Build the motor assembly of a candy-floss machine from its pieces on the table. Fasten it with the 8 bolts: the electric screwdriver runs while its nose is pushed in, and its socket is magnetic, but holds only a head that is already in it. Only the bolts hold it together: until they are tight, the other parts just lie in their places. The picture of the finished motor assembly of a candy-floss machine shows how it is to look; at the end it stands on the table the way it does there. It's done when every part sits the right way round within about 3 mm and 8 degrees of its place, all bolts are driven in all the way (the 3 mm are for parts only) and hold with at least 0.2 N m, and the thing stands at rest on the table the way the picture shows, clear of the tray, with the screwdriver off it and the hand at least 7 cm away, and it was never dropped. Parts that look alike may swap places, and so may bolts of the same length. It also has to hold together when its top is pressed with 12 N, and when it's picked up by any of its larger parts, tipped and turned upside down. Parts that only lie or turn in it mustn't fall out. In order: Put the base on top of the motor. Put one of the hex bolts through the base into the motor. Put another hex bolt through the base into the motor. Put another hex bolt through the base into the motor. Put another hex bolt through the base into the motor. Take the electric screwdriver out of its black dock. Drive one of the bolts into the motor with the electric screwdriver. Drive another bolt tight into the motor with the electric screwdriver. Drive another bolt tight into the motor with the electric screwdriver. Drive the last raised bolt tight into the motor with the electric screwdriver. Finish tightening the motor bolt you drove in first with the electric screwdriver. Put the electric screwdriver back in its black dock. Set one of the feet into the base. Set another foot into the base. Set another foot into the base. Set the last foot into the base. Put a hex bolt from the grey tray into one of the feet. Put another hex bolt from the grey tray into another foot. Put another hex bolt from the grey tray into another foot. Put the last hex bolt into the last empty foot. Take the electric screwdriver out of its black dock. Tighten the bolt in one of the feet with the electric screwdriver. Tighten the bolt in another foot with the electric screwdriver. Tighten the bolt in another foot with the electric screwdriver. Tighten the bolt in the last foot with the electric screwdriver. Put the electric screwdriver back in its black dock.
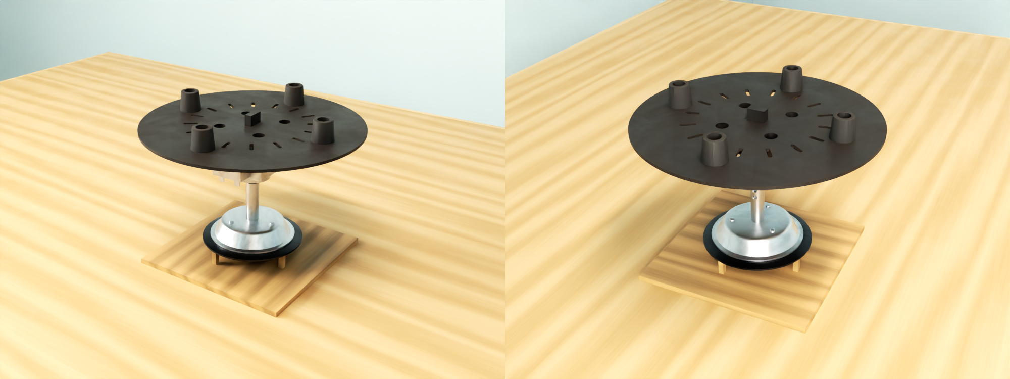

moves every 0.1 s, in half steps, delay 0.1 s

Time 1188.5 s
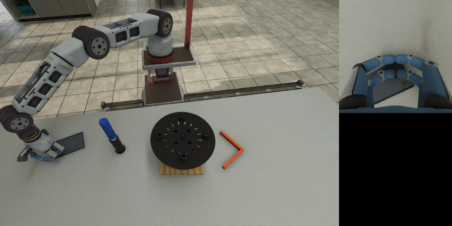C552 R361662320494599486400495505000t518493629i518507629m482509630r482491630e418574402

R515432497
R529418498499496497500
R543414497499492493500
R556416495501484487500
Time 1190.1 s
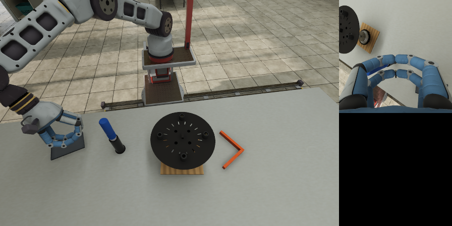C552 R424608313549586486423535447000t518493629i518507629m482509630r482491630e437541405

R598470489488478480500
R599470487487478479500
R598472489487480479500
R600474490484480480500
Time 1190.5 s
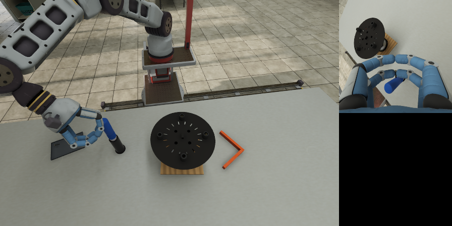C552 R446601310563577487438539432000t518493629i518507629m482509630r482491630e444537404

R601478488484480480500
R602482491483480477500
R603484492481480476500
R602488491479480477500
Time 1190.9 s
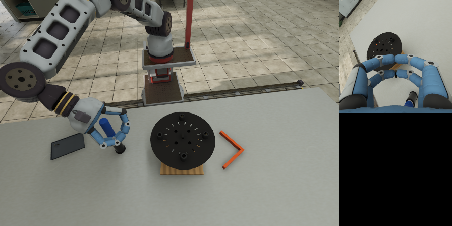C552 R469597308576564488456538419000t518493629i518507629m482509630r482491630e451535403

R598494489479480477500
R594500488477482476500
R587504487477484476500
R578510488477484476500
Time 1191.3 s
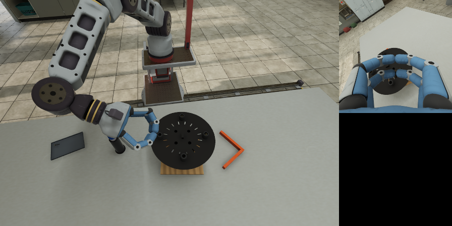C552 R490596306587547490474530408000t518493629i518507629m482509630r482491630e458537399

R569518491475484475500
R559524492473486474500
R552530493473488474500
R539534496477490476500
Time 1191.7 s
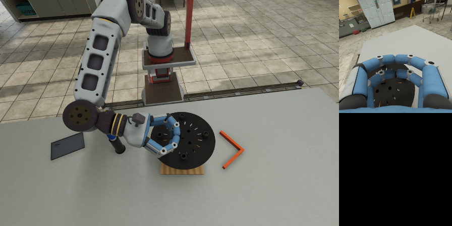C552 R504600304596528493488515402000t518493629i518507629m482509630r482491630e461545394

R525536500478492478500
R515532502480494482500
R511528501484496484500
R506516501490498490500
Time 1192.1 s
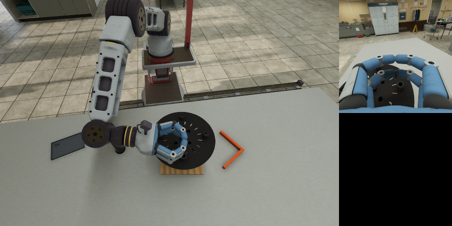C552 R508606305599514495494502400000t518493629i518507629m482509630r482491630e462553390

hold
R500500500
R498502499
hold
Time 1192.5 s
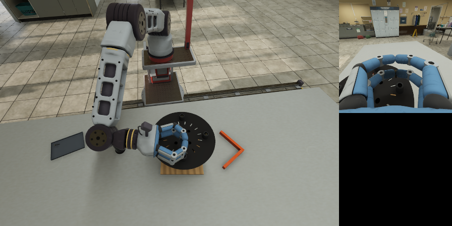C552 R508607305599512495495500400000t518493629i518507629m482509630r482491630e462554389

hold
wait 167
R500506496
R501518487501500503500
R502528485
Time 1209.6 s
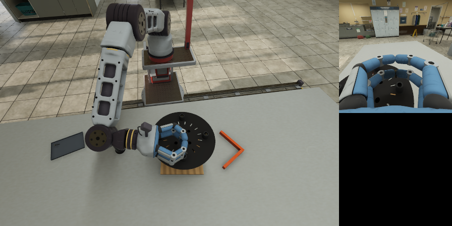C552 R508608304599512495495500400000t518493629i518507629m482509630r482491630e462557389

R500532491
R497530496
R498524499
R500518500
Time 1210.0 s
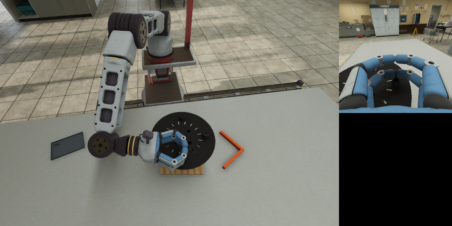C552 R508615302599513495495500400000t518493629i518507629m482509630r482491630e461562387

R500508500
hold
hold
hold
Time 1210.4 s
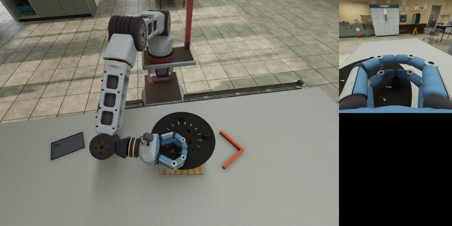C552 R508616302599513495494500400000t518493629i518507629m482509630r482491630e461562387

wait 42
R500502500503500499500
R500506500
R501506498503500499500
R501502498503500499500
R500500500
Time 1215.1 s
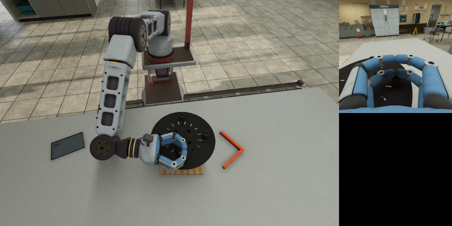C552 R508617302599513495495502400000t518493629i518507629m482509630r482491630e461563386

hold
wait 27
R501500498502500501500
hold
hold
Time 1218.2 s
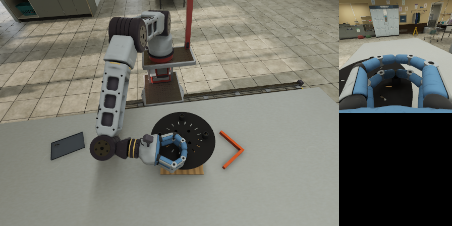C552 R508617302599513495495503400000t518493629i518507629m482509630r482491630e461563386

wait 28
Rt500498500i500502500m500500499r500500499
Rt500496501i500504501m500503500r500497500
Rt500495502i500506502m500504501r500496501
Rt500496501m500504501
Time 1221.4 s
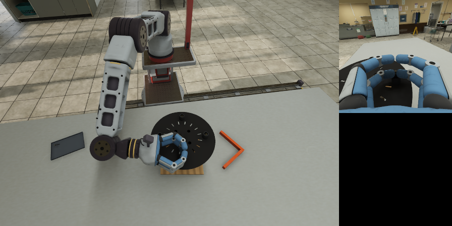C552 R508617302599513495495503400005t518489630i518510630m482511630r482489630e461563386

hold
Rr500499500
hold
hold
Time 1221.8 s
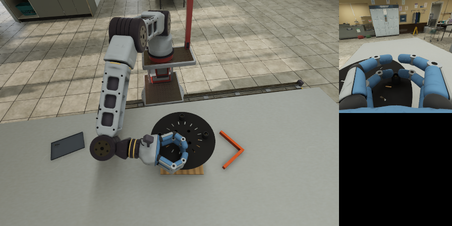C552 R508617302599513495495503400010t518487630i518513631m482513631r482487631e461563386

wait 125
R500492500
R500478500
R498468508
R496466519
R486464529502500501500
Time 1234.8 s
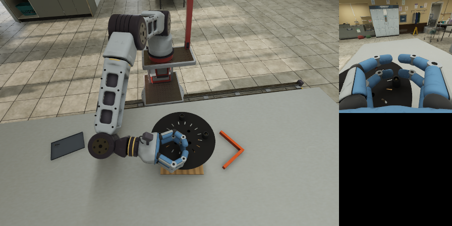C552 R508612303599513495494503400010t518487630i518513631m482513631r482487631e461558388

R469462540507502504500
R450464543520504509500
R437470543539508520500
R427476540550512526500
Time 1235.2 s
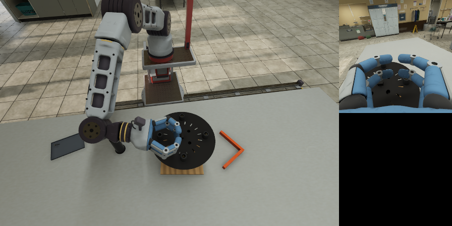C552 R500605311598519494491514401010t518487630i518513631m482513631r482487631e457544396

R418476539553514528500
R412484538552518527500
R407486535547520526500
R404490533544520524500
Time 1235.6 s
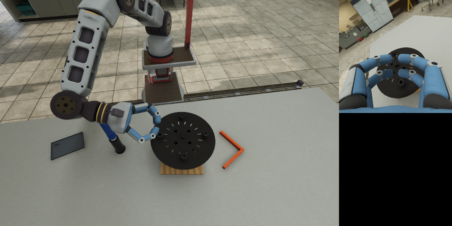C552 R481601319591540493473547416010t518487630i518513631m482513631r482487631e451533405

R401494529542522523500
R399494528539524524500
R399496528536524522500
R402502528534524521500
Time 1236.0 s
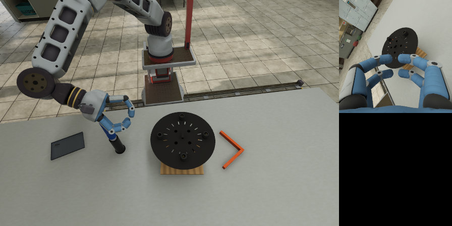C552 R459600326581558493451562439010t518487630i518513631m482513631r482487631e444529410

R402506528534526521500
R402506528531528522500
R402508528529528521500
R403510526528530520500
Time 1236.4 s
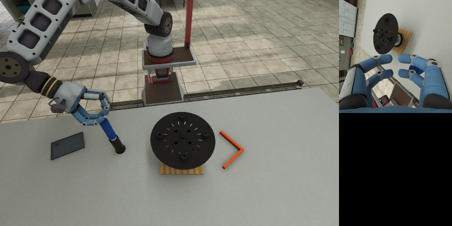C552 R437601332570571493431565467010t518487630i518513631m482513631r482487631e438528414

R402516523528530520500
R400516522525530521500
R400522519525532521500
R399524517524534523500
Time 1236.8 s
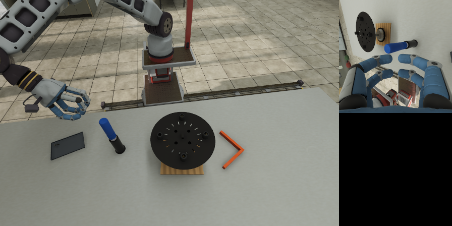C552 R415605337557582494418557497010t518487630i518513631m482513631r482487631e431532416

R401528513522534522500
R404530512521536521500
R406538512520538522500
R406542512519538524500
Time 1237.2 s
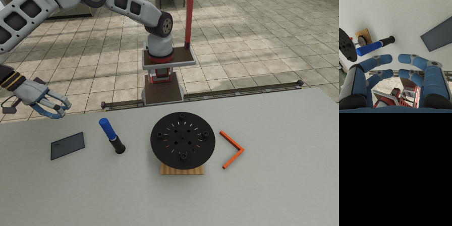C552 R393612340542591495414542528010t518487630i518513631m482513631r482487631e424538416

R408546508517540523500
R412552506517542523500
R417558501516542525500
R423566498513544526500
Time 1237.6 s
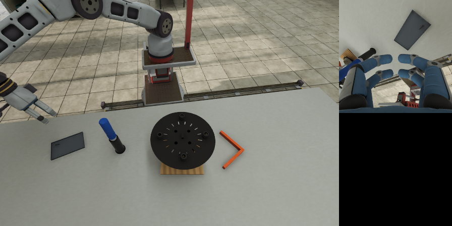C552 R373622342525597497422522558010t518487630i518513631m482513631r482487631e418548414

R428574494510544526500
R434582491508544527500
R442590488507546529500
R456592484505544528500
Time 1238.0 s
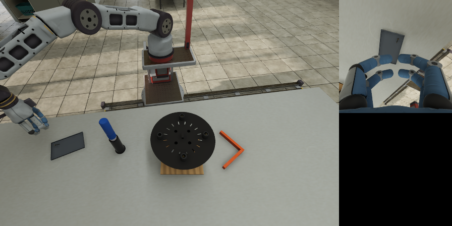C552 R357639340505600500443503582010t518487630i518513631m482513631r482487631e414560410

R472590480502540524500
R484578480500534521500
R490564481499526518500
R494544485499518513500
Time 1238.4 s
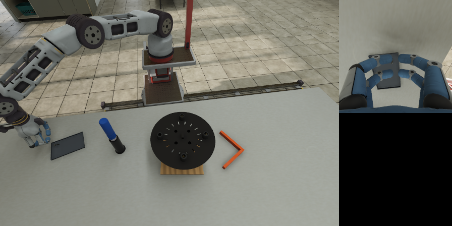C552 R350657337489599502469495595010t518487630i518513631m482513631r482487631e415571406

R499520493
hold
hold
hold
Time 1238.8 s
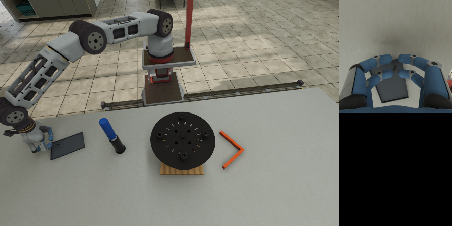C552 R350661336485599503475493597010t518487630i518513631m482513631r482487631e416572405

hold
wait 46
R500508500500498500500
R501518503498494499500
R501526503498494499500
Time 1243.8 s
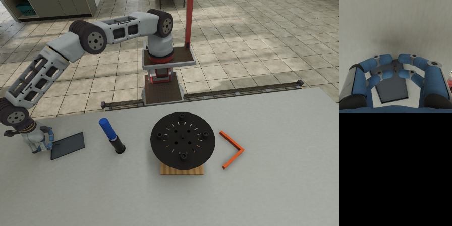C552 R350663336485599502473494596010t518487630i518513631m482513631r482487631e415573405

R500524500498496499500
R500524500
R499518502
R499510502
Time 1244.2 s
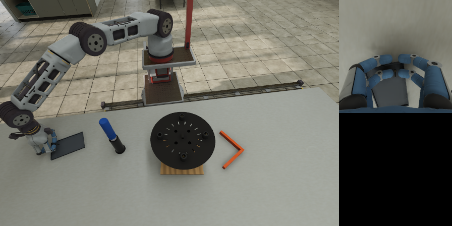C552 R350668336486599501471495596010t518487630i518513631m482513631r482487631e415575405

hold
hold
hold
hold
hold
hold
hold
hold
hold
hold
Rm500501501
hold
hold
hold
R500502500
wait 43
Rm500502501
hold
hold
hold
R500500500
R499498497
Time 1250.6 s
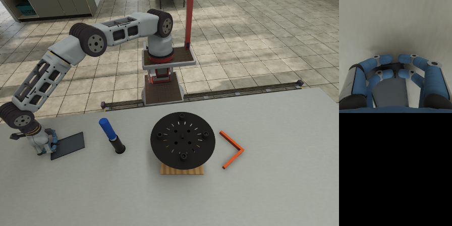C552 R350668336486599501471495596011t518487630i518513631m482513630r482487631e415575405

hold
R499500497499498502500m500500501
Rm500499500
R498502499500500500500
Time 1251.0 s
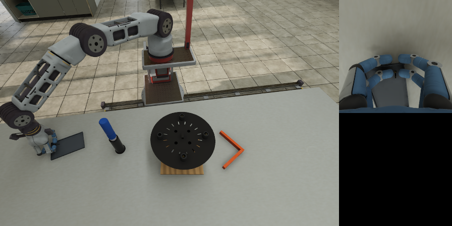C552 R350668335485599501470495595011t518487630i518513631m482514631r482487631e415575405

Rm500499499
hold
hold
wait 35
R502500501
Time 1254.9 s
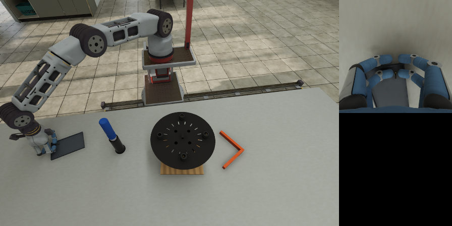C552 R349668335485599501470495595011t518487630i518513631m482513630r482487631e415576405

hold
hold
hold
R500502500
hold
hold
hold
Rm500501501
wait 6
Rm500501502
hold
hold
hold
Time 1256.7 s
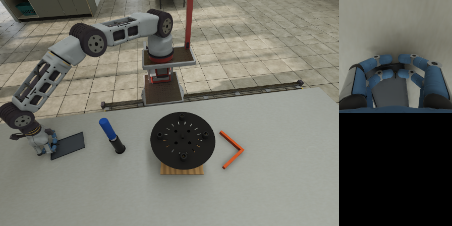C552 R350668335485599501471495595011t518487630i518513631m482513631r482487631e415575405

Rm500502501
hold
hold
hold
hold
hold
Rm500502501
hold
hold
hold
hold
hold
hold
Rm500503502
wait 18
Rm500504502
hold
hold
hold
hold
hold
hold
hold
hold
Rm500503502
hold
hold
hold
hold
hold
hold
hold
hold
hold
hold
hold
hold
hold
hold
hold
hold
Rm500502501
hold
hold
hold
hold
Rm500503502
hold
hold
hold
hold
hold
hold
hold
hold
hold
hold
hold
hold
Rm500503503
hold
hold
R500502500
hold
Rm500503502
hold
hold
Rm500503501
hold
hold
hold
hold
hold
hold
hold
hold
hold
hold
hold
hold
hold
hold
hold
hold
Rm500502502
hold
hold
hold
hold
hold
Rm500503501
hold
hold
hold
hold
hold
hold
hold
Rm500502502
hold
hold
hold
hold
hold
hold
hold
hold
hold
hold
hold
hold
Rm500502501
hold
Ri500499500m500501500
Rt500502499i500496498m500497498r500504498
Rt500503499i500495498m500496498
Rm500496499r500504498
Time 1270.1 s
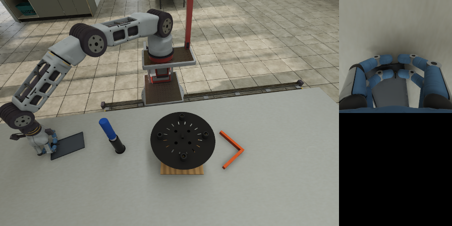C552 R350668336485599501471495595006t518488630i518510629m482511629r482490629e415575405

Rt500502499m500497499
Rm500498500r500502500
Rt500501500i500499500m500498500
Rt500501500i500498499
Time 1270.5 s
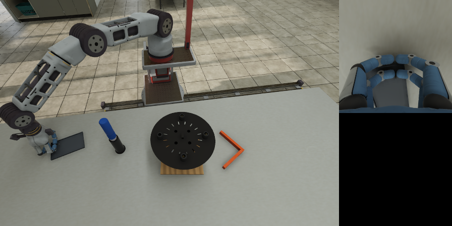C552 R350668336485599501471495595002t518490629i518508629m482509629r482491629e415575405

Rt500501500m500497499r500503499
Rt500501500i500499500
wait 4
R500498500
R500496500
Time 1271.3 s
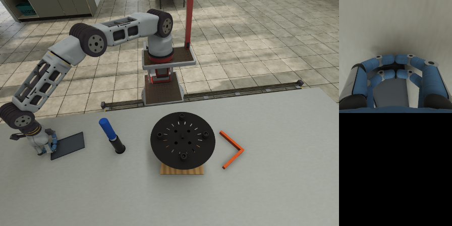C552 R350668336485599501470495595000t518491629i518507629m482509630r482491630e415575405

R500492500
R500486500
R500486500
hold
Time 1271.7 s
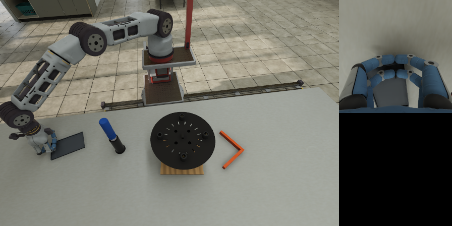C552 R350666335485599501470495595000t518491629i518507629m482509630r482491630e415573405

hold
hold
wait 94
R501486503499498497500
R503468504500494496500
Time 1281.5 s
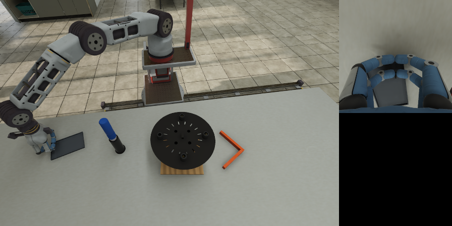C552 R350666336486599501470495595000t518491629i518507629m482509630r482491630e415573405

R509448512500482488500
R519438520499468477500
R532422525498458471500
R548416525495452468500
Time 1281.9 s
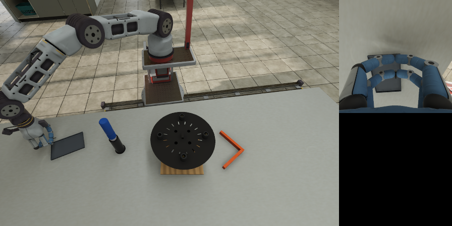C552 R353654339497600499454500589000t518491629i518507629m482509630r482491630e414563409

R561414523492450466500
R567422519489452466500
R575430514486456467500
R579434515484458468500
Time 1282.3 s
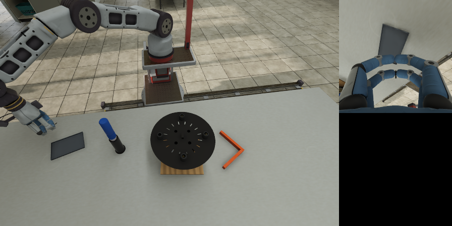C552 R367636343522598495428519566000t518491629i518507629m482509630r482491630e415550415

R585442511482460471500
R592446508481462473500
R597452504478464474500
R596452501477466476500
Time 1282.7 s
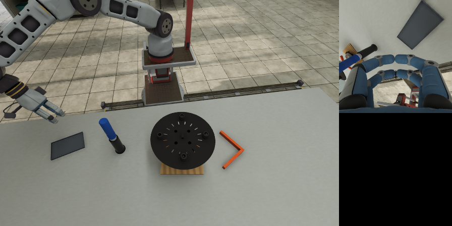C552 R386623345543590492418542539000t518491629i518507629m482509630r482491630e421538419

R595454498474468476500
R596458497474470476500
R599460498472472477500
R601462499471472479500
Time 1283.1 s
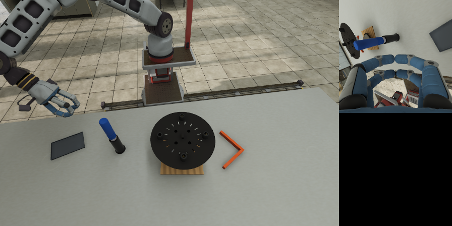C552 R408613345559580487421560510000t518491629i518507629m482509630r482491630e428528422

R599466498468474480500
R602472493468476480500
R603474489465480480500
R602476486462480481500
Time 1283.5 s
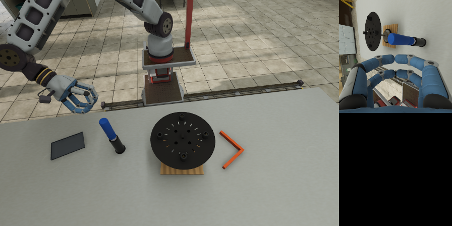C552 R430606344573566482431570480000t518491629i518507629m482509630r482491630e436521424

R602476486461482483500
R605480485459484484500
R605482485453486485500
R604486483451488486500
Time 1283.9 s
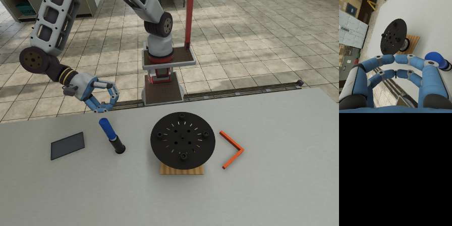C552 R453600341583550474444567451000t518491629i518507629m482509630r482491630e443516424

R601490479448492487500
R598498472442494488500
R588506469438498493500
R574512466437504494500
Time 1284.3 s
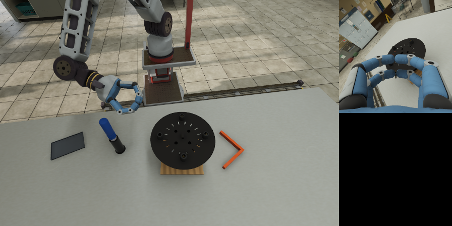C552 R475598335588530463453545424000t518491629i518507629m482509630r482491630e450516421

R553516468442508497500
R531522469447510500500
R515522474457510503500
R503520479468510505500
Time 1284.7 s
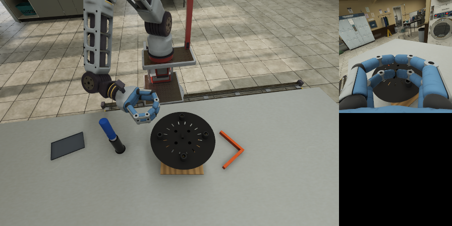C552 R485602328586511450449511415000t518491629i518507629m482509630r482491630e453522414

R500510488480508503500
hold
R501500498498500499500
hold
